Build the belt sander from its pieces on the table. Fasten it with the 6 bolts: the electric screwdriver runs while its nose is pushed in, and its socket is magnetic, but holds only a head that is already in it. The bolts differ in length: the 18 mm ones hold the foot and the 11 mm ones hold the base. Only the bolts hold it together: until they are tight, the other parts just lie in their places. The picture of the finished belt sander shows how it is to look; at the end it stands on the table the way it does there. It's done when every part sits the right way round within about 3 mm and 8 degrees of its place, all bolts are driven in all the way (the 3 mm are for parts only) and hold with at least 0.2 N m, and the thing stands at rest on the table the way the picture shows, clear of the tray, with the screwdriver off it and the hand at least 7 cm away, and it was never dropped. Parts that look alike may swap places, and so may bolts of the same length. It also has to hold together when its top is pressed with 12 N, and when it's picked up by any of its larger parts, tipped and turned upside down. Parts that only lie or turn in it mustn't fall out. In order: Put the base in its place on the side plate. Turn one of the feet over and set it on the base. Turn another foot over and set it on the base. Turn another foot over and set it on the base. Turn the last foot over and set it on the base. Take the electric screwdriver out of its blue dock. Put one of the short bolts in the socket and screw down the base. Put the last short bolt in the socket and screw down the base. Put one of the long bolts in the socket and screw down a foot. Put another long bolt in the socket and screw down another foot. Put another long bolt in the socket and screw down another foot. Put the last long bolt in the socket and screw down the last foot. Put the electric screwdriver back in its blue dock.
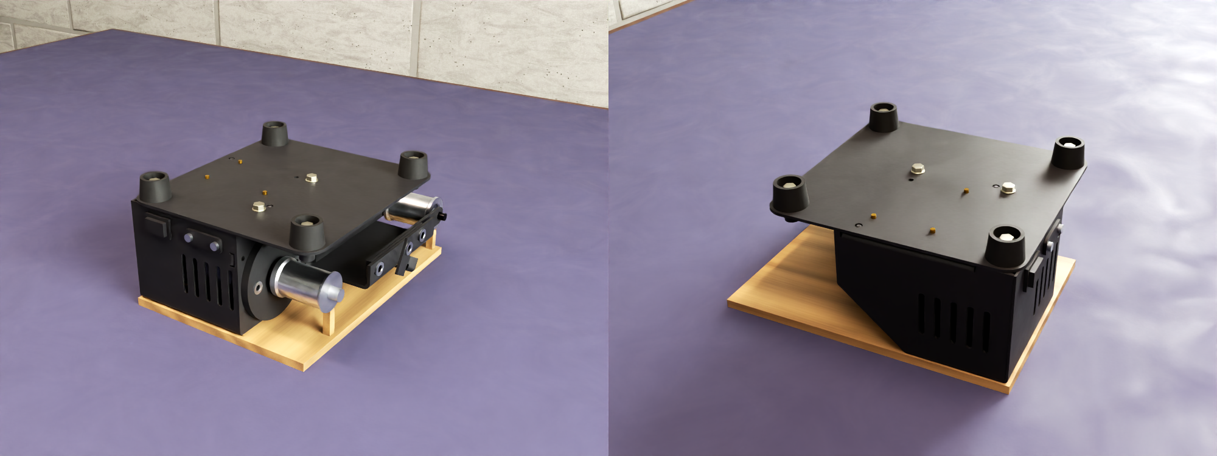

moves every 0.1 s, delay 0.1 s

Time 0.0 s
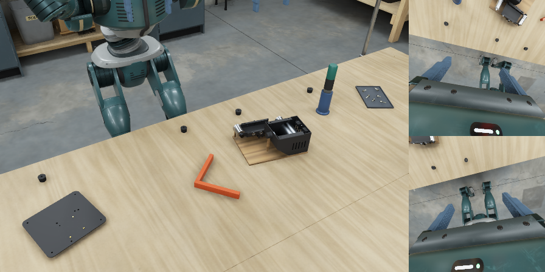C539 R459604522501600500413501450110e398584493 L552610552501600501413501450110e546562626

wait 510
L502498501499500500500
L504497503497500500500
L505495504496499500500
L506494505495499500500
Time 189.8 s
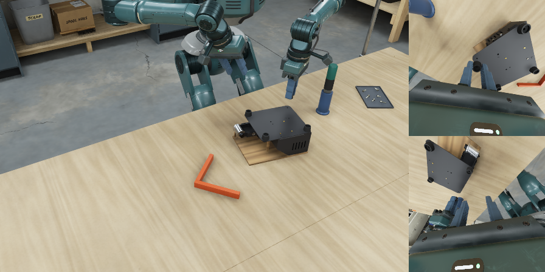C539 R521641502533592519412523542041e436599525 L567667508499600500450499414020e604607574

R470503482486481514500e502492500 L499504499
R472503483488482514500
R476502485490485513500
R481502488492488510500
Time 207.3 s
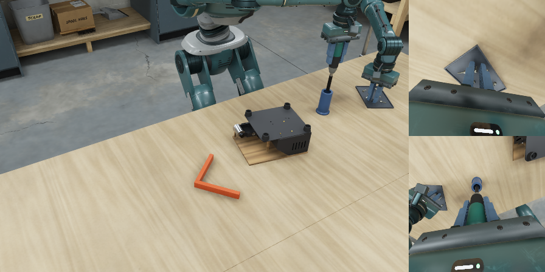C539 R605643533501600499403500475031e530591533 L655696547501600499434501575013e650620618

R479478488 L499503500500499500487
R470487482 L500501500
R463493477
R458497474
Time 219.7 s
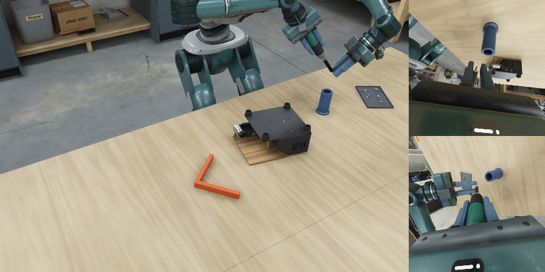C539 R591638539562578505424561477031e486596513 L609662539434575495507500400016e650614617

R494492499 L509499502500500498500
R491490497500501501500 L516501504499501495500
R488490491500501504500 L524505506499502492500
R486491485501502507500 L532509509499503489500
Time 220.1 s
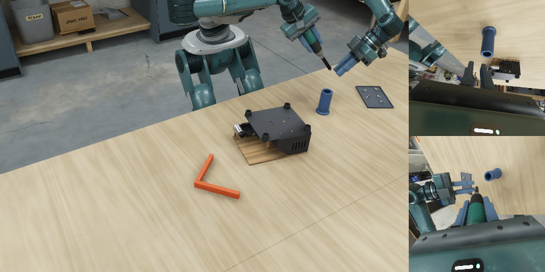C539 R588634537561579505423560478031e483594513 L615662540438578495507499400016e650613619

R484495477501503510500 L539515511499505486500
R483499470501504512500 L544519513499506484500
R482502465501505514500 L546521514499506482500e504494509
R482503463501506516500e506492502 L546521515499506481500
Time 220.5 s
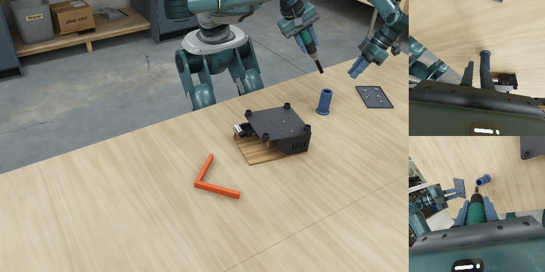C539 R581633527547588504414547482031e482592513 L632669545456590498499497400016e652611622

R482503463501506517500 L546521514500506481500e503496509
R483502463500506516500e513489502 L545521513500506482500
R483505461500507517500 L544523513501506483500e502504507
R484502462499507516500e517492503 L540519511500505485500
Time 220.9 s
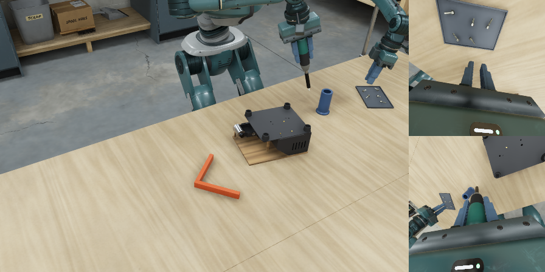C539 R574634510524597502403524491031e487589514 L652679551482598500489498401016e653610625

R484509467499505514500 L532520510500504487500e501507504
R487509472499504511500 L523515506500503490500
R489514480499504509500 L514513505501502494500
R494511486499503506500 L508507501500501497500
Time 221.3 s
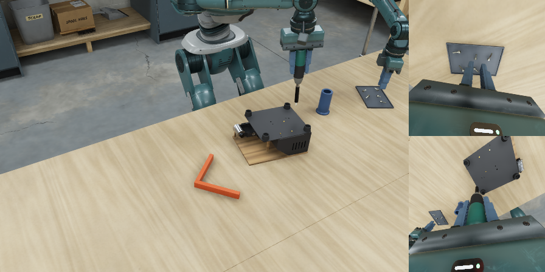C539 R568638497505600500400505499031e493589515 L665687554499600501483501401016e653612626

R497509493499501503500
R498507498
R499504500
hold
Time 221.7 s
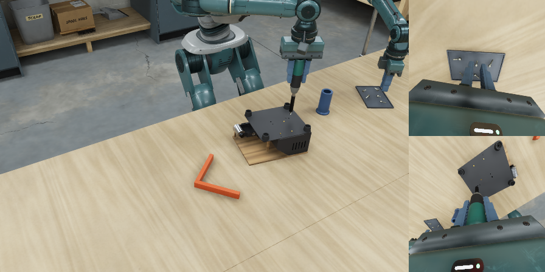C539 R566642494501600499400501501031e494590515 L666688554500600501482501402016e653613626

R500499500500500501500
hold
hold
hold
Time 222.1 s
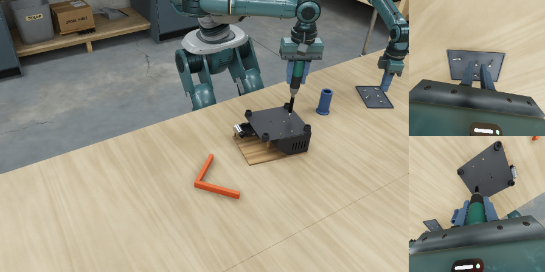C539 R566642494500600499400500501031e494590515 L666688554500600501482501402016e653613626

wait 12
L500501500500500500497
R500500500 L500503500
R500502500 L500506500
R499504500500500499500 L500509499500499500500
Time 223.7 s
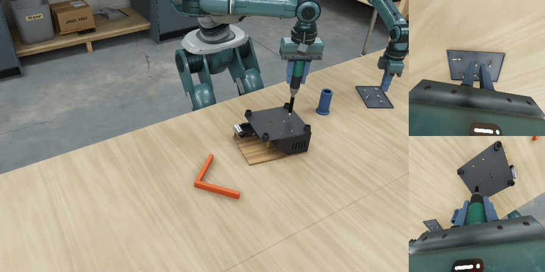C539 R566643494500600499400500501031e494590515 L666689554500600501482501402013e653613626

R499504501 L501512498
R499504501 L501513499
R500503501 L500512500
L501510500
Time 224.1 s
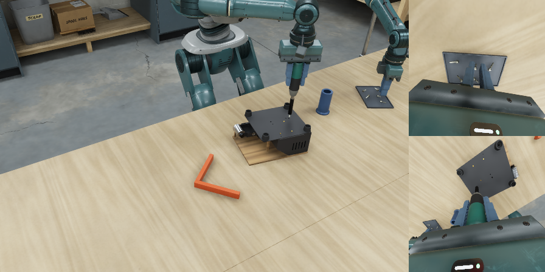C539 R566645494501600499400501501031e493591514 L666694554500600501483501401013e652616624

L501508500
L500506500
R500499500 L499504500
hold
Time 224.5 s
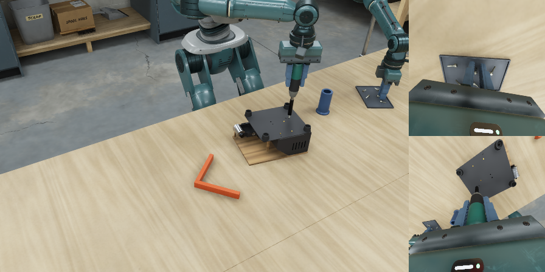C539 R566645494501600499400501501031e493591514 L667697554500600501483501401013e652617624

hold
L500503500500500500487
hold
hold
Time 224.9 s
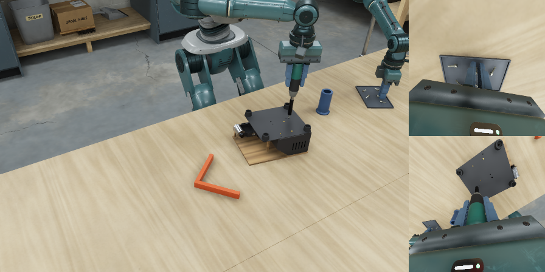C539 R566645494501600499400501501031e493591514 L667697554500600501483501401003e652617624

L499503499
hold
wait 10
R500502500
R500504500
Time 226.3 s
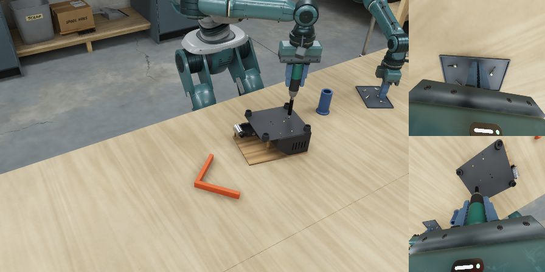C539 R566645494501600499400501501031e493591514 L667697554500600501483501401003e652617624

R500506499
R501507500
R501507500
R501507501
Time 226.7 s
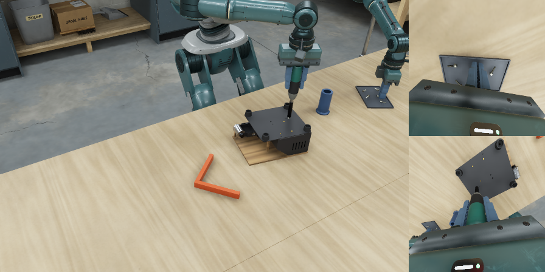C539 R566647494501600499400501501031e493592514 L667697554500600501483501401003e652617624

R500507500
R500506500
R499506500
R500507500
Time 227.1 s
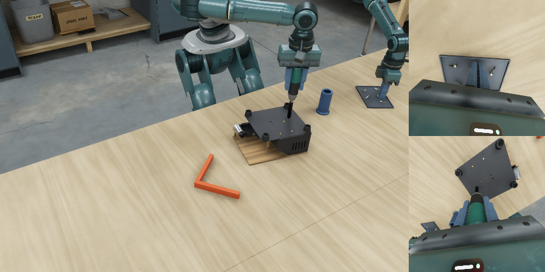C539 R566648494501600499400501501031e493593514 L667697554500600501483501401003e652617624

R500507499
hold
R501507499
hold
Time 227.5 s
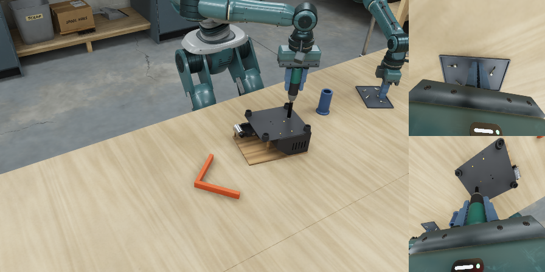C539 R566648494501600499400501501031e493593514 L667697554500600501483501401003e652617624

R502507500
hold
R501507501
R500507501
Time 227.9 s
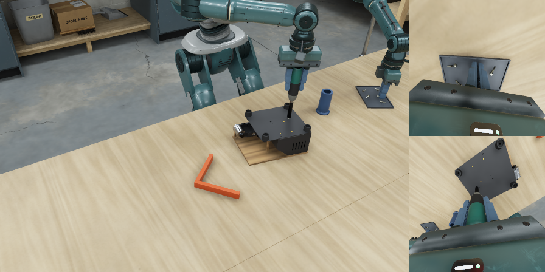C539 R566648494500600499400500501031e494593514 L667697554501600501483501401003e652617624

hold
R499507500
hold
R500507499
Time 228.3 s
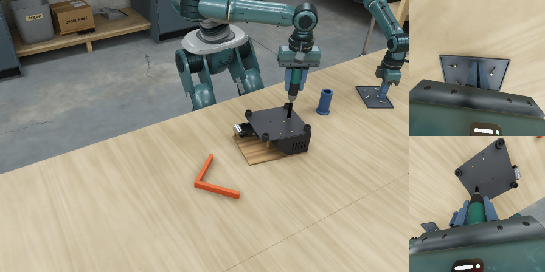C539 R566649494501600498400501501031e493593514 L667697554500600501483501401003e652617624

R501507499
R501508500
hold
hold
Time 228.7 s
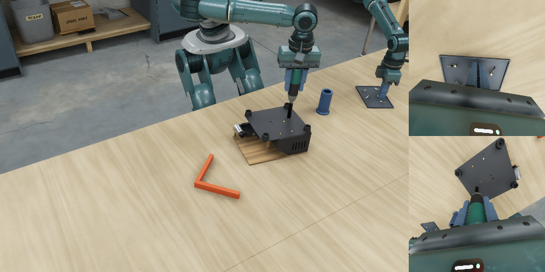C539 R566649494501600499400501501031e493593514 L667697554501600501483501401003e652617624

hold
hold
hold
hold
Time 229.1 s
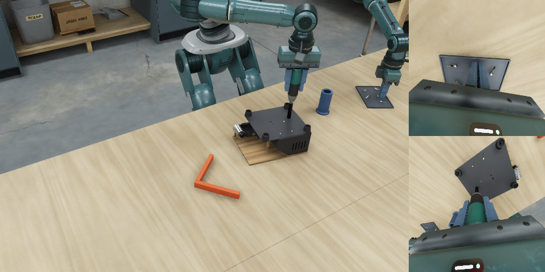C539 R566649494501600499400501501031e493593514 L667697554501600501483501401003e652617624

hold
R500507500
R500508500
hold
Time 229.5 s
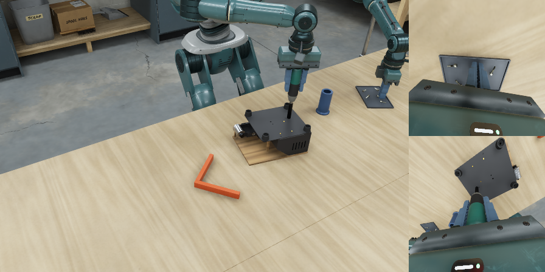C539 R566649494501600499400501501031e493593514 L667697554500600501483501401003e652617624

hold
hold
hold
hold
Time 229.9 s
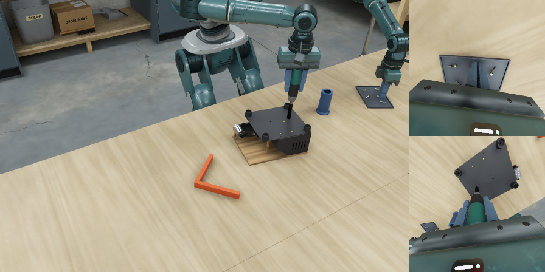C539 R566649494501600499400501500031e493593514 L667697554500600501483501401003e652617624

R501508500
hold
hold
hold
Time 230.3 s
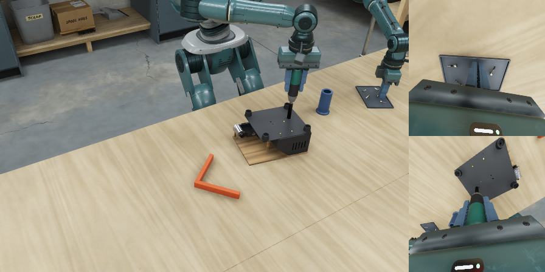C539 R566649494500600499400500501031e493593514 L667697554501600501483501401003e652617624

hold
hold
hold
R500507500
hold
R500508500
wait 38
R501506500 L500500500
R501503500 L499498499
R500497500 L496492498500498501500
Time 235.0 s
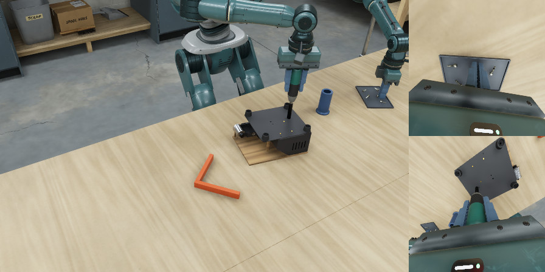C539 R566649494500600499400500501031e493593514 L666697554500600501483501401003e652617624

R500492500 L492487498499497503500
R502487502501500498500 L484483496498494506500
R505479507502500497500 L475480494496491508500
R509479514503500494500 L466477492495489511500
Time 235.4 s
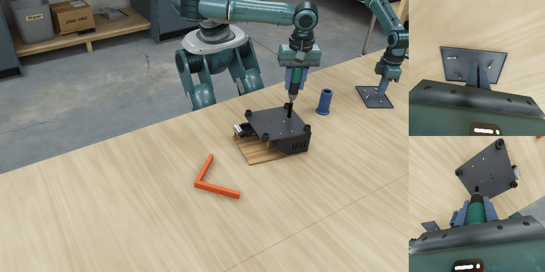C539 R566645495502600500400502501031e493591514 L661691552494600498490498401003e653615626

R512482519505500492500 L458477490495486514500
R517483525507500489500 L454478489495485516500e502496508
R520484530508500487500 L452478488495485518500
R522485534509500485500 L452476487496484519500
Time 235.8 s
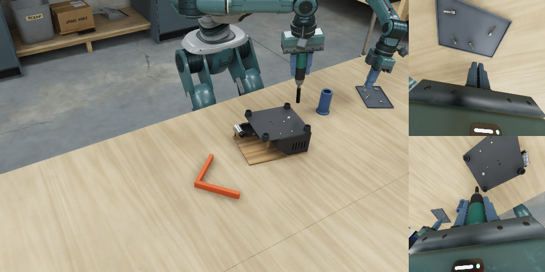C539 R573637504516598508401516501031e490590514 L643680548475596488512490401003e654613630

R523486536510500485500 L453476487497485519500
R524486535509500485500 L454476488497486518500
R524488534509500485500 L455477490498486518500e501500504
R522493531508500488500 L462480492499488516500
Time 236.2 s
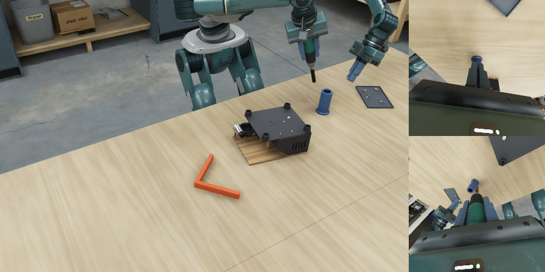C539 R583631519537590521407537505031e488594513 L622670543454586476536493407003e654614632

R519497527506500490500 L469484493499491514500
R516501520504500493500 L479490495499494510500
R512504513503500495500 L486494497500497506500
R507506508 L493497498500499503500
